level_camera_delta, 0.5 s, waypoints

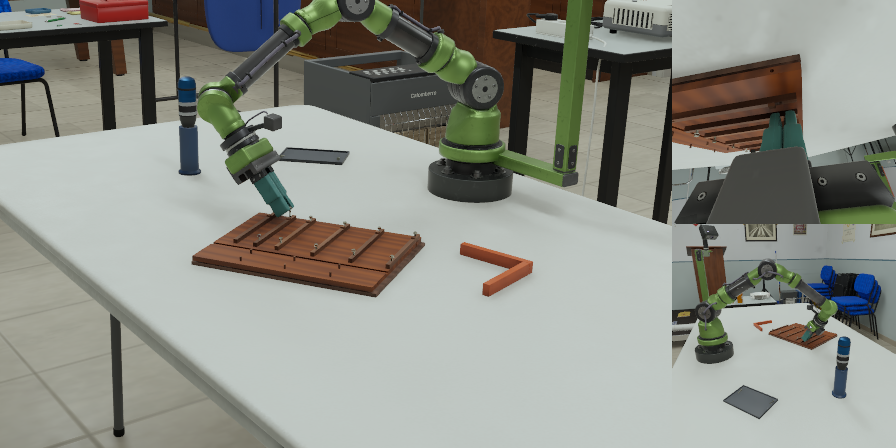R -86 556 1666, 55 80 -23, 38 1 93, 6. Camera 598, 1 33 94, 100 -2 0

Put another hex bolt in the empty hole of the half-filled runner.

R501504500500500500494
